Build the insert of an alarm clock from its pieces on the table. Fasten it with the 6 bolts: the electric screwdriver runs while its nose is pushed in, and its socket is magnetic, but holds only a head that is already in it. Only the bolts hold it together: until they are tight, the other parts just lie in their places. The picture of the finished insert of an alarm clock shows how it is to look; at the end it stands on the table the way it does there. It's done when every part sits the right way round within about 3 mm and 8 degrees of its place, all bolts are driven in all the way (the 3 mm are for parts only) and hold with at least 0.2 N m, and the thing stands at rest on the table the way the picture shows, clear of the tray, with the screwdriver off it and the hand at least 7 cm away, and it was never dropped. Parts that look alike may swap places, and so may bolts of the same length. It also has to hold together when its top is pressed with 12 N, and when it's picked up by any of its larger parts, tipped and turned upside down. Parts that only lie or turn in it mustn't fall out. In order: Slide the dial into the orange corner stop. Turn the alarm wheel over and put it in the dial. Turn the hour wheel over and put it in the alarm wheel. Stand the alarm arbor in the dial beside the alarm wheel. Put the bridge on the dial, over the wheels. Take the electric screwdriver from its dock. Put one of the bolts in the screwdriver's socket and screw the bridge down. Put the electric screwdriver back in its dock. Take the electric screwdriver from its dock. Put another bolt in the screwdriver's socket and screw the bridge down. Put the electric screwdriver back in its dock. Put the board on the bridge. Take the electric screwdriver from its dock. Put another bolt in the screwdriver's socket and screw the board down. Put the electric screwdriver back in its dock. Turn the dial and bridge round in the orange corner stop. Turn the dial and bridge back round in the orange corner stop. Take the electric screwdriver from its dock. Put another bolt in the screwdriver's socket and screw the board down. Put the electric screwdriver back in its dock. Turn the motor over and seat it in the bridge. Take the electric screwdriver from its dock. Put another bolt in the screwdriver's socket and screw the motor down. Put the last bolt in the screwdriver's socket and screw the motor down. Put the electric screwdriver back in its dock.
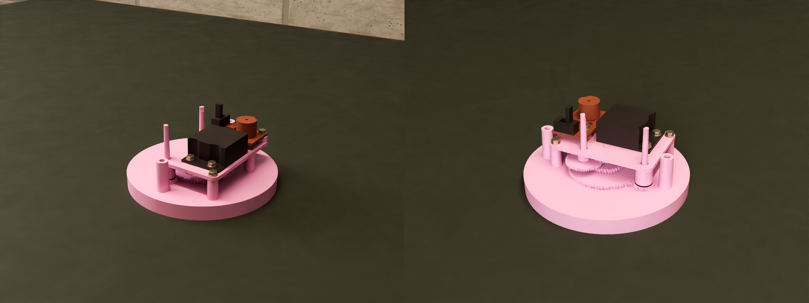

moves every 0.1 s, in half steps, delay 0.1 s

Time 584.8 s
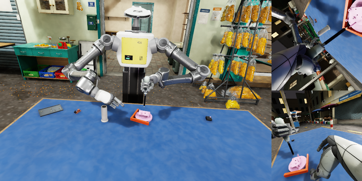C526 R478618451556572541568488427043t512510631i516592632m507547580r489543571e380593520 L521596458491512401598486489000t519449633i517436634m507459578r490464573e632587534

R548510526480490532500 L538536519t500497499
R547514528480488532500 L518530510t500497499e505514528
R547516530481488531500 L502520504501500498500t500497499
R548518529481488531500 L499510502t500497499
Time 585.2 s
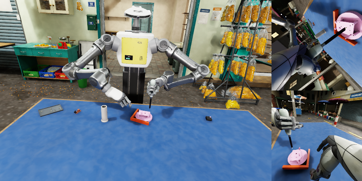C526 R488621456534588533576495435043t512510631i516592632m507547580r489543571e385589513 L530603462491512401598486490000t519449633i517436634m507459578r490464573e637590547

R547524528481488531500 L499502502t500497499
R548532529481488531500 Lt500497499
R548536529479490530500 Lt500497499
R545536529479490530500 Lt500497499
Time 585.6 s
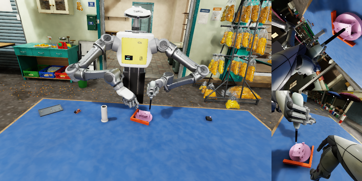C526 R498627462510597522581505442043t512510631i516592632m507547580r489543571e394590506 L530605462491512401598486489000t519449633i517436634m507459578r490464573e637590547

R538538526484490526500 Lt500497499
R528540519489492519500 Lt500497499
R515536513492496511500 Lt500497499
R506530509 Lt500497499
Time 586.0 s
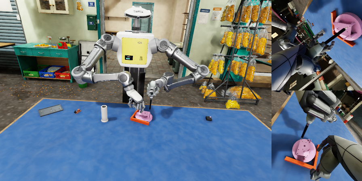C526 R505636466490599510583514446043t512510631i516592632m507547580r489543571e406592502 L530605462491512401598486489000t519449633i517436634m507459578r490464573e637590547

R499520504497498500500 Lt500497499
R498510503 Lt500497499
R498502503500500500500 Lt500497499
Lt500497499
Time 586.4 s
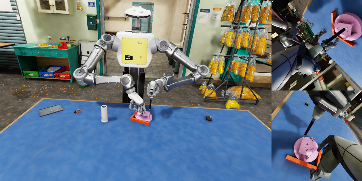C526 R506641467488599508584515447043t512510631i516592632m507547580r489543571e407595503 L530605462491512401598486489000t519449633i517436634m507459578r490464573e637590547

Lt500497499
Lt500497499
Lt500497499
Lt500497499
Lt500497499
Lt500497499
Lt500497499
Lt500497499
Lt500497499
Lt500497499
Lt500497499
Lt500497499
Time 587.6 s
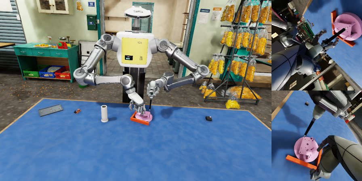C526 R506641467488599508583515447043t512510631i516592632m507547580r489543571e407595503 L530605462491512401598486489000t519449633i517436634m507459578r490464573e637590547

Lt500497499
Lt500497499
Lt500497499
Lt500497499
Lt500497499
Lt500497499
Lt500497499
Lt500497499
Lt500497499
Lt500497499
Lt500497499
Lt500497499
Lt500497499
Lt500497499
Lt500497499
Lt500497499
Lt500497499
Lt500497499
Lt500497499
Lt500497499
Lt500497499
Lt500497499
Lt500497499
Lt500497499
Lt500497499
Lt500497499
Lt500497499
Lt500497499
Lt500497499
Lt500497499
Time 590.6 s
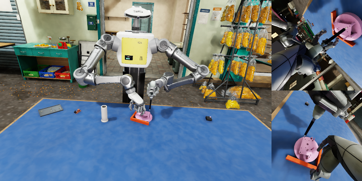C526 R506641467488599508583515447043t512510631i516592632m507547580r489543571e407595503 L530605462491512401598486489000t519449633i517436634m507459578r490464573e637590547

Lt500497499
Lt500497499
Lt500497499
Lt500497499
Lt500497499
Lt500497499
Lt500497499
Lt500497499
Lt500497499
Lt500497499
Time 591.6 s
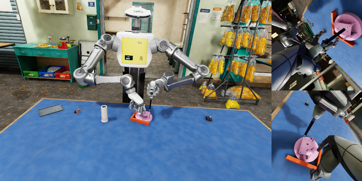C526 R506641467488599508583515447043t512510631i516592632m507547580r489543571e407595503 L530605462491512401598486489000t519449633i517436634m507459578r490464573e637590547

Lt500497499
Lt500497499
Lt500497499
Lt500497499
Lt500497499
Lt500497499
Lt500497499
Lt500497499
Lt500497499
Lt500497499
Lt500497499
Lt500497499
Lt500497499
Lt500497499
Lt500497499
Lt500497499
Lt500497499
Lt500497499
Lt500497499
Lt500497499
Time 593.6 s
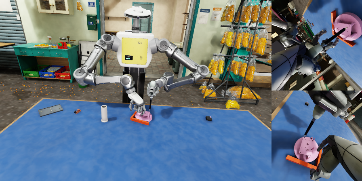C526 R506641467488599508583515447043t512510631i516592632m507547580r489543571e407595503 L530605462491512401598486489000t519449633i517436634m507459578r490464573e637590547

Lt500497499
Lt500497499
Lt500497499
Lt500497499
Lt500497499
Lt500497499
Lt500497499
L497498500t500497499
L498498499t500497499
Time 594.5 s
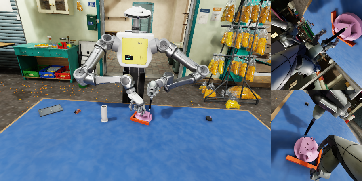C526 R506641467488599508583515447043t512510631i516592632m507547580r489543571e407595503 L530605462491512401598486489000t519449633i517436634m507459578r490464573e637590547

L500500497t500497499
L498504499t500497499
L497506500t500497499
L499506502t500497499
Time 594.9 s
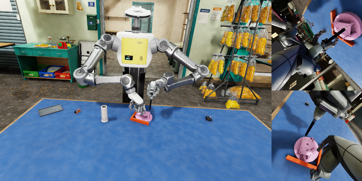C526 R506641467488599508583515447043t512510631i516592632m507547580r489543571e407595503 L530606461491512401598486489000t519449633i517436634m507459578r490464573e636591547

L499506502t500497499
L499504502t500497499
L499504502t500497499
L499500502500500500500t500497499
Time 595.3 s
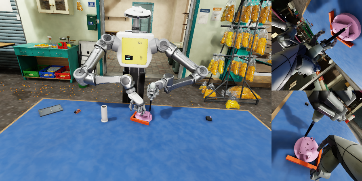C526 R506641467488599508583515447043t512510631i516592632m507547580r489543571e407595503 L530608461491512401598486489000t519449633i517436634m507459578r490464573e636593548

L498498503t500497499
Lt500497499
Lt500497499
Lt500497499
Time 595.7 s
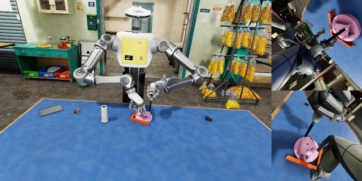C526 R506641467488599508583515447043t512510631i516592632m507547580r489543571e407595503 L530608461491512401598486489000t519449633i517436634m507459578r490464572e636593549

Lt500497499
Lt500497499
Lt500497499
Lt500497499
Lt500497499
Lt500497499
Lt500497499
Lt500497499
Lt500497499
Lt500497499
Lt500497499
Lt500497499
Lt500497499
Lt500497499
Lt500497499
Lt500497499
Lt500497499
Lt500497499
Lt500497499
Lt500497499
Lt500497499
Lt500497499
Lt500497499
Lt500497499
L499496504t500497499
Lt500497499
Lt500497499
Lt500497499
Lt500497499
Lt500497499
Lt500497499
Lt500497499
Lt500497499
Lt500497499
Lt500497499
Lt500497499
Lt500497499
Lt500497499
Lt500497499
Lt500497499
Lt500497499
Lt500497499
Lt500497499
Lt500497499
Lt500497499
Lt500497499
Lt500497499
Lt500497499
Lt500497499
Lt500497499
Lt500497499
Lt500497499
Lt500497499
Lt500497499
Lt500497499
Lt500497499
Lt500497499
Lt500497499
Lt500497499
Lt500497499
Lt500497499
Lt500497499
Lt500497499
Lt500497499
Lt500497499
Lt500497499
Lt500497499
Lt500497499
Lt500497499
Lt500497499
Lt500497499
Lt500497499
Lt500497499
Lt500497499
Lt500497499
Lt500497499
Lt500497499
Lt500497499
Lt500497499
Lt500497499
Lt500497499
L498498503t500497499
L497498505t500497499
Lt500497499
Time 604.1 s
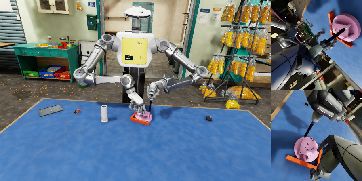C526 R506641467488599508583515447043t512510631i516592632m507547580r489543571e407595503 L530608462491512401598486489000t519449633i517436634m507459578r490464572e636593549

Lt500497499
Lt500497499
Lt500497499
Lt500497499
Lt500497499
Lt500497499
Lt500497499
Lt500497499
Lt500497499
Lt500497499
Lt500497499
Lt500497499
Lt500497499
Lt500497499
Lt500497499
Lt500497499
Lt500497499
Lt500497499
Lt500497499
Lt500497499
Lt500497499
Lt500497499
Lt500497499
Lt500497499
Lt500497499
Lt500497499
Lt500497499
Lt500497499
L500498503t500497499
Lt500497499
Lt500497499
Lt500497499
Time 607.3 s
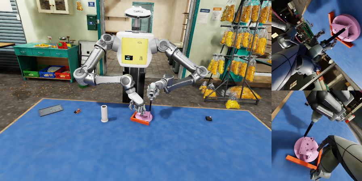C526 R506641467488599508583515447043t512510631i516592632m507547580r489543571e407595503 L530608462491512401598486489000t519449633i517436634m507459578r490464572e636593549

Lt500497499
Lt500497499
Lt500497499
Lt500497499
Lt500497499
Lt500497499
Lt500497499
Lt500497499
Lt500497499
Lt500497499
Lt500497499
Lt500497499
Lt500497499
Lt500497499
Lt500497499
Lt500497499
Lt500497499
Lt500497499
Lt500497499
Lt500497499
Lt500497499
Lt500497499
Lt500497499
Lt500497499
Lt500497499
L497496500t500497499
L496494502t500497499
Lt500497499
Lt500497499
Lt500497499
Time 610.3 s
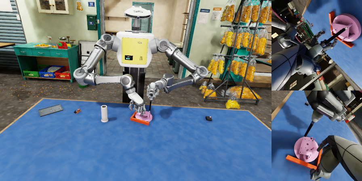C526 R506641467488599508583515447043t512510631i516592632m507547580r489543571e407595503 L530608462491512401598486489000t519449633i517436634m507459578r490464572e636593549

L499498502t500497499
Lt500497499
Lt500497499
Lt500497499
Lt500497499
Lt500497499
Lt500497499
Lt500497499
Lt500497499
Lt500497499
Lt500497499
Lt500497499
Lt500497499
Lt500497499
Lt500497499
Lt500497499
Lt500497499
Lt500497499
Lt500497499
Lt500497499
Lt500497499
Lt500497499
Lt500497499
Lt500497499
Lt500497499
L498498503t500497499
Lt500497499
L498500503t500497499
L499500502t500497499
L499500502t500497499
L499500502t500497499
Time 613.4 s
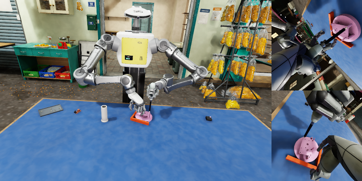C526 R506641467488599508583515447043t512510631i516592632m507547580r489543571e407595503 L530608462491511401598486489000t519449633i517436634m507459578r490464572e636594549

Lt500497499
Lt500497499
L499498502t500497499
L499500502t500497499
Lt500497499
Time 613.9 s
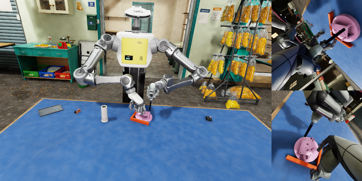C526 R506641467488599508583515447043t512510631i516592632m507547580r489543571e407595503 L530609462491511401598486489000t519449633i517436634m507459578r490464572e636594549

Lt500497499
Lt500497499
Lt500497499
Lt500497499
Lt500497499
Lt500497499
Lt500497499
Lt500497499
Lt500497499
Lt500497499
Lt500497499
Lt500497499
Lt500497499
Lt500497499
Lt500497499
Lt500497499
Lt500497499
Lt500497499
Lt500497499
Lt500497499
Lt500497499
Lt500497499
Lt500497499
Lt500497499
Lt500497499
Lt500497499
Lt500497499
Lt500497499
L499498502t500497499
L499500502t500497499
L499502502t500497499
L498500503t500497499
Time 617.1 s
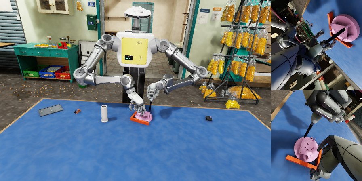C526 R506641467488599508583515447043t512510631i516592632m507547580r489543571e407595503 L530609462491512401598486489000t519449633i517436634m507459578r490464572e635594550

Lt500497499
L498498503t500497499
L498500503t500497499
Lt500497499
Lt500497499
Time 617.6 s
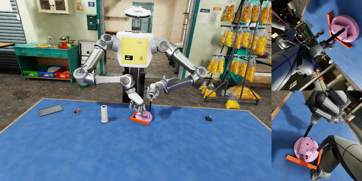C526 R506641467488599508583515447043t512510631i516592632m507547580r489543571e407595503 L530610462491512401598486489000t519449633i517436634m507459578r490464572e635595550

Lt500497499
Lt500497499
Lt500497499
Lt500497499
Lt500497499
Lt500497499
Lt500497499
Lt500497499
Lt500497499
Lt500497499
Lt500497499
Lt500497499
Lt500497499
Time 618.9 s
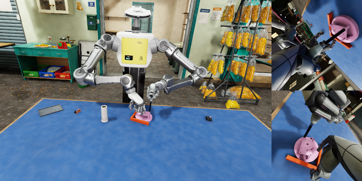C526 R506641467488599508583515447043t512510631i516592632m507547580r489543571e407595503 L530610462491512401598486489000t519449633i517436634m507459578r490464572e635595550

Lt500497499
Lt500497499
Lt500497499
Lt500497499
Lt500497499
Lt500497499
Lt500497499
Lt500497499
Lt500497499
Lt500497499
Lt500497499
Lt500497499
Lt500497499
Lt500497499
Lt500497499
Lt500497499
Lt500497499
Lt500497499
Lt500497499
Lt500497499
Lt500497499
Lt500497499
Lt500497499
Lt500497499
Lt500497499
Lt500497499
Lt500497499
Lt500497499
Lt500497499
Lt500497499
Lt500497499
Lt500497499
Lt500497499
Lt500497499
Lt500497499
Lt500497499
Lt500497499
Lt500497499
Lt500497499
Lt500497499
Lt500497499
Lt500497499
Lt500497499
Lt500497499
Lt500497499
Lt500497499
Lt500497499
Lt500497499
Lt500497499
Lt500497499
Lt500497499
Lt500497499
Lt500497499
Lt500497499
Lt500497499
Lt500497499
Lt500497499
Lt500497499
Lt500497499
Lt500497499
Lt500497499
Lt500497499
Lt500497499
Lt500497499
Lt500497499
Lt500497499
Lt500497499
Lt500497499
Lt500497499
Lt500497499
Lt500497499
Lt500497499
Lt500497499
Lt500497499
Lt500497499
L499502502t500497499
L499504502t500497499
L499506502t500497499
L499508502t500497499
L499508502t500497499
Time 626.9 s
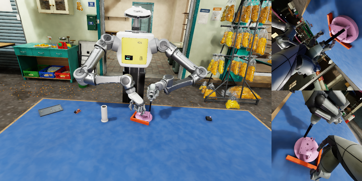C526 R506641467488599508583515447043t512510631i516592632m507547580r489543571e407595503 L530610462491512401598486489000t519449633i517436634m507459578r490464572e635595550

L499508502t500497499
Lt500497499
Lt500497499
Lt500497499
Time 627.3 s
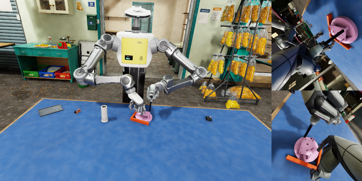C526 R506641467488599508583515447043t512510631i516592632m507547580r489543571e407595503 L530611462491513401598486489000t519449633i517436634m507459578r490464572e635595550

L496504502t500497499
Lt500497499
Lt500497499
Lt500497499
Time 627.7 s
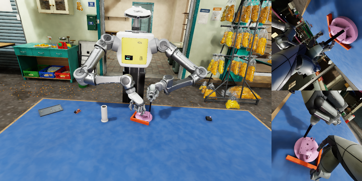C526 R506641467488599508583515447043t512510631i516592632m507547580r489543571e407595503 L530611462491513401598486489000t519449633i517436634m507459578r490464572e635595550

Lt500497499
Lt500497499
Lt500497499
Lt500497499
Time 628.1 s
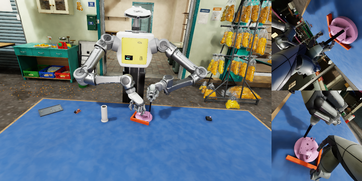C526 R506641467488599508583515447043t512510631i516592632m507547580r489543571e407595503 L530611462491513401598486489000t519449633i517436634m507459578r490464572e635595550

L499504502t500497499
Lt500497499
L499504502t500497499
Lt500497499
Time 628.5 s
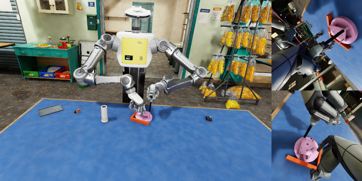C526 R506641467488599508583515447043t512510631i516592632m507547580r489543571e407595503 L530611462491513401598486489000t519449633i517436634m507459578r490464572e635595550

L497504500t500497499
L499506502t500497499
Lt500497499
L498506503t500497499
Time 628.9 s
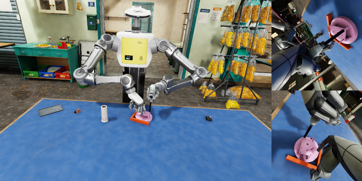C526 R506641467488599508583515447043t512510631i516592632m507547580r489543571e407595503 L530612462491513401598486489000t519449633i517436634m507459578r490464572e635595550

L497508500t500497499
Lt500497499
L499508502t500497499
L499508502t500497499
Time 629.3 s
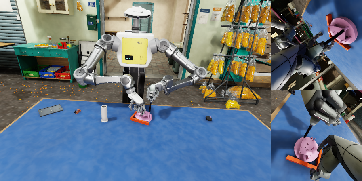C526 R506641467488599508583515447043t512510631i516592632m507547580r489543571e407595503 L530612462491513401598486489000t519449633i517436634m507459578r490464572e635595550

L499510502t500497499
Lt500497499
L498512503t500497499
Lt500497499
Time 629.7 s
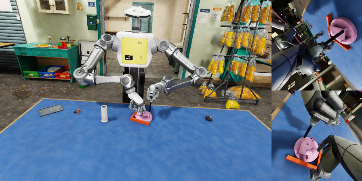C526 R506641467488599508583515447043t512510631i516592632m507547580r489543571e407595503 L530612462491514401598486489000t519449633i517436634m507459578r490464572e635595550

Lt500497499
Lt500497499
Lt500497499
Lt500497499
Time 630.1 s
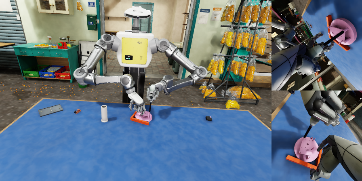C526 R506641467488599508583515447043t512510631i516592632m507547580r489543571e407595503 L530613462491515402598486489000t519449633i517436634m507459578r490464572e635595549

Lt500497499
Lt500497499
L497508500t500497499
Lt500497499
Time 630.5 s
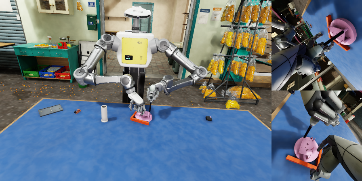C526 R506641467488599508583515447043t512510631i516592632m507547580r489543571e407595503 L530613462491515402598486489000t519449633i517436634m507460578r490465571e635595549

Lt500497499
L498508499t500497499
Lt500497499
Lt500497499
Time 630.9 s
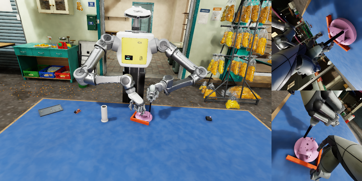C526 R506641467488599508583515447043t512510631i516592632m507547580r489543571e407595503 L530613462491515402598486489000t519449633i517436634m507460578r490464572e635595549

Lt500497499
Lt500497499
Lt500497499
Lt500497499
L499506502t500497499
L499502502t500497499
L497500500t500497499
L497496500t500497499
L499492502494498501500t500497499
